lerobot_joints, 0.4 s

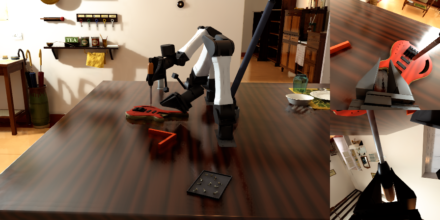R joints 33 -3 133 -33 62 -3, 395 9 943, 48 87 -12, -87 49 0, 29. L joints 68 12 130 30 149 -102, 329 86 847, 82 25 -51, 28 -96 -3, 24. Camera 263 1599 1262, 4 -96 -28, -100 -4 1
{"right_j1.pos": 33.0, "right_j2.pos": -3.3, "right_j3.pos": 133.4, "right_j4.pos": -32.7, "right_j5.pos": 62.2, "right_j6.pos": -3.4, "right_grip.pos": 39, "left_j1.pos": 67.7, "left_j2.pos": 11.6, "left_j3.pos": 129.9, "left_j4.pos": 29.9, "left_j5.pos": 148.9, "left_j6.pos": -102.1, "left_grip.pos": 33}

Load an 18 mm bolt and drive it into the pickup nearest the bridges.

{"right_j1.pos": 33.2, "right_j2.pos": -2.7, "right_j3.pos": 134.5, "right_j4.pos": -34.2, "right_j5.pos": 62.3, "right_j6.pos": -3.4, "right_grip.pos": 26, "left_j1.pos": 67.7, "left_j2.pos": 11.6, "left_j3.pos": 129.9, "left_j4.pos": 29.9, "left_j5.pos": 148.9, "left_j6.pos": -102.1, "left_grip.pos": 32}
